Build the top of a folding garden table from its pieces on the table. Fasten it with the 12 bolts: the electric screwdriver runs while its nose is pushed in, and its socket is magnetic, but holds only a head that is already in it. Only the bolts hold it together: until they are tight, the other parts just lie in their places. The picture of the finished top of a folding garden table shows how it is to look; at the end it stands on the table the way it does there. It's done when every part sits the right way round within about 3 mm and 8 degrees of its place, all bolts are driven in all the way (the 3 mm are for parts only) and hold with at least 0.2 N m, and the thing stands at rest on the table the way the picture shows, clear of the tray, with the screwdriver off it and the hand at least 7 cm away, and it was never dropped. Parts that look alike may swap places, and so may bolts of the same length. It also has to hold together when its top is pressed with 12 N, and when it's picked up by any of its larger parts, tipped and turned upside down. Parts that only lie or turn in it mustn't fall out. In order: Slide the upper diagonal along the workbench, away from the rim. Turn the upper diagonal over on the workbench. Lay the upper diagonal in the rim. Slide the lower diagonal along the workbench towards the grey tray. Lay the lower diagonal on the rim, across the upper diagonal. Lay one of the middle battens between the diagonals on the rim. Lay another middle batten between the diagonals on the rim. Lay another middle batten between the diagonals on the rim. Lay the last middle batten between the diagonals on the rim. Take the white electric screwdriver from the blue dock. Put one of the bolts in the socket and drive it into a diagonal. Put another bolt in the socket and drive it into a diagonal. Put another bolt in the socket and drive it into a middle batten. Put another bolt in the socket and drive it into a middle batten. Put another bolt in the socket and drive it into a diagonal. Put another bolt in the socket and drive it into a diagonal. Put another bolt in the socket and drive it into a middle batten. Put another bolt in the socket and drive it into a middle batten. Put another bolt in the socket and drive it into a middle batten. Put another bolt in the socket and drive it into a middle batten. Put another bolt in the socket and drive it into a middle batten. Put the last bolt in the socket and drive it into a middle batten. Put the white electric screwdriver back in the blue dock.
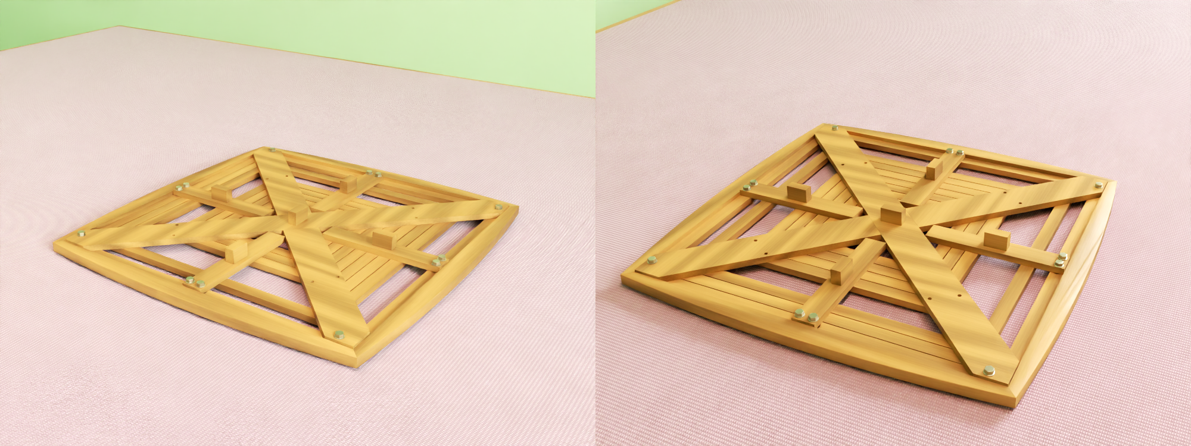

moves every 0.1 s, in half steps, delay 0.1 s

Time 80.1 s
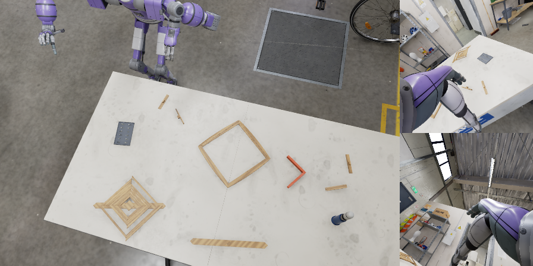C566 R274857547531520407507402481096t515488623i521606624m504606625r487607622e265824649 L450845528500600500528500596096t515512623i521394624m504394625r487393622e506846578

B500498502
B501496504
B501494506
B502491508
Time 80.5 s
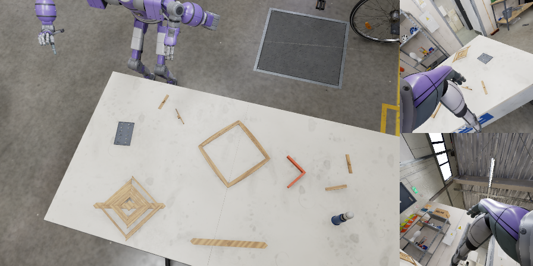C566 R274857547531520407507402481096t515488623i521606624m504606625r487607622e264824648 L450845529500600500528500596096t515512623i521394624m504394625r487393622e505846579

B502489511
B502487513
B502485515
B502484516
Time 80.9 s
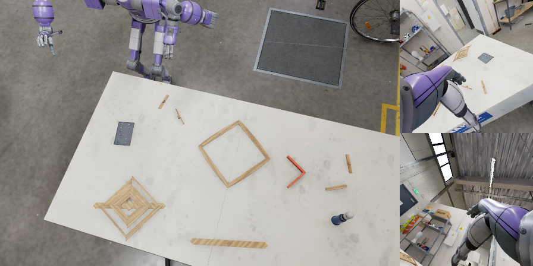C566 R272857543534520408508402481096t515488623i521606624m504606625r487607622e258824643 L448845531500600500525500597096t515512623i521394624m504394625r487393622e502847584

B503482518
B504480520
B504477522
B504476524
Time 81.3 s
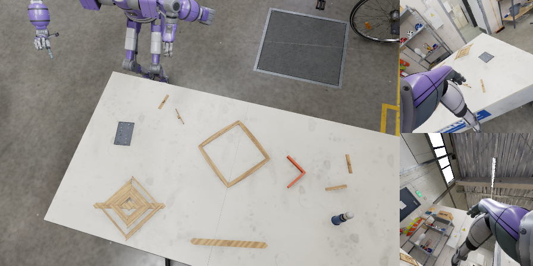C566 R270857538539520410508402482096t515488623i521606624m504606625r487607622e252824639 L447845535500600500520500598096t515512623i521394624m504394625r487393622e498847589

B504474526
B505473527
B505471529
B505470530
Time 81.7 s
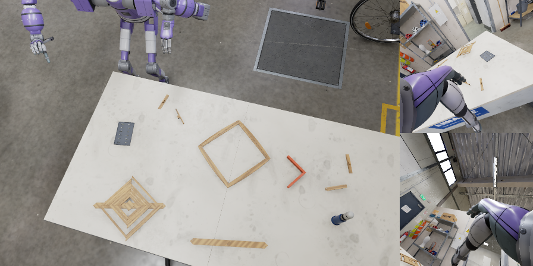C566 R266857530546520414510402482096t515488623i521606624m504606625r487607622e239824627 L443845541500600500512500599096t515512623i521394624m504394625r487393622e488847601

B506468532
B506467533
B506466534
B507464536
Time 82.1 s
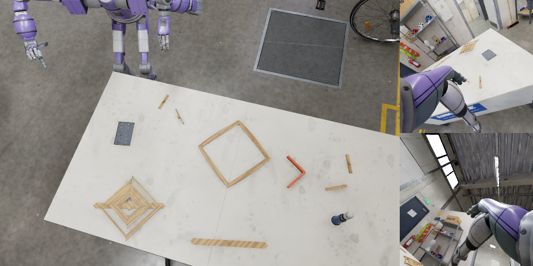C566 R263857520554520418511402483096t515488623i521606624m504606625r487607622e227824613 L438845547500600500502500600096t515512623i521394624m504394625r487393622e478847612

B507463537
B507462537
B507461538
B507461539
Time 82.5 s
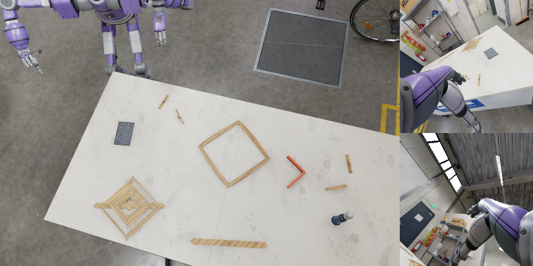C566 R261857508562520425513402485096t515488623i521606624m504606625r487607622e215824597 L432845554500600500492500600096t515512623i521394624m504394625r487393622e464847622

B508460540
B508459541
B508458542
B508459541
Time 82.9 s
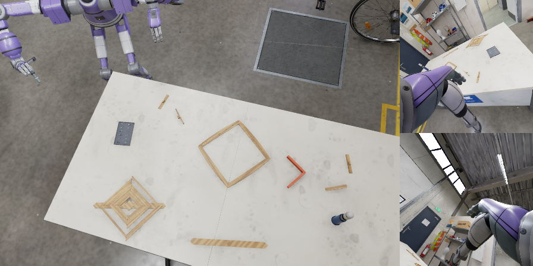C566 R260857495571520432515402486096t515488623i521606624m504606625r487607622e204824578 L424845561500600500480500598096t515512623i521394624m504394625r487393622e449847632

B508458542
B508457542
B508457543
B508458542
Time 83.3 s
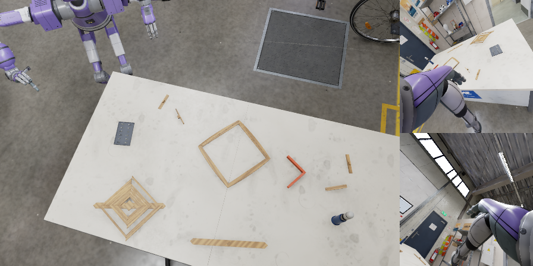C566 R261857481579520441517402488096t515488623i521606624m504606625r487607622e195824556 L416845567500600500468500595096t515512623i521394624m504394625r487393622e431847641

B508459542
B508458542
B508458541
B507459540
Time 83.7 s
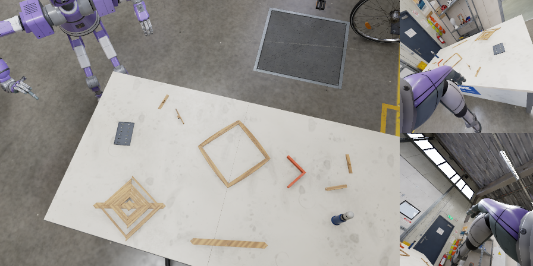C566 R263857469584520450518402490096t515488623i521606624m504606625r487607622e190824540 L408845571500600500458500591096t515512623i521394624m504394625r487393622e417847645

B507460540
B508460541
B508461539
B507462538
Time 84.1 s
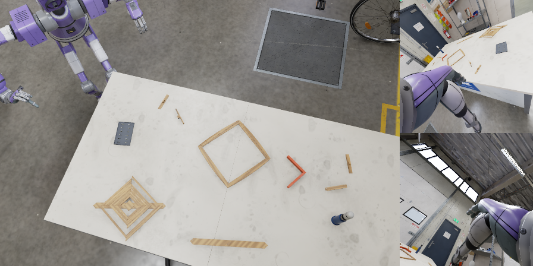C566 R267857455590520462519402493096t515488623i521606624m504606625r487607622e185824513 L397845575500600500447500585096t515512623i521394624m504394625r487393622e395847650

B507462537
B506463537
B506465535
B506466535
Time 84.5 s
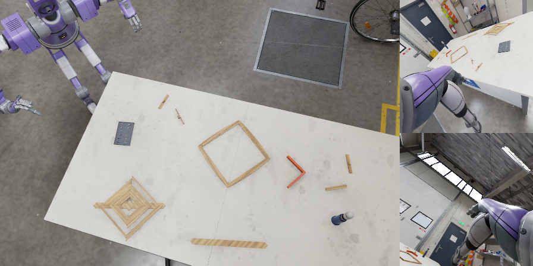C566 R272857444594520472519402494096t515488623i521606624m504606625r487607622e184824493 L388845577500600500438500578096t515512623i521394624m504394625r487393622e378847652

B506467533
B506468531
B506469530
B505472528
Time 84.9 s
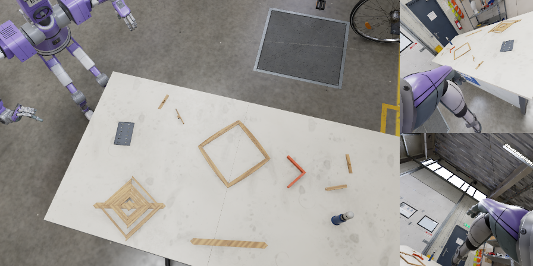C566 R277857435596520481520402496096t515488623i521606624m504606625r487607622e185824475 L380845578500600500431500572096t515512623i521394624m504394625r487393622e363847652

B504473527
B504475524
B504477523
B504479521
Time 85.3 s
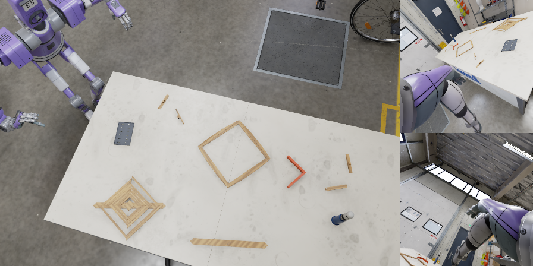C566 R282857428597520488520402498096t515488623i521606624m504606625r487607622e187824462 L374845579500600500426500567096t515512623i521394624m504394625r487393622e352847651

B503481520
B503483517
B503484515
B502486514
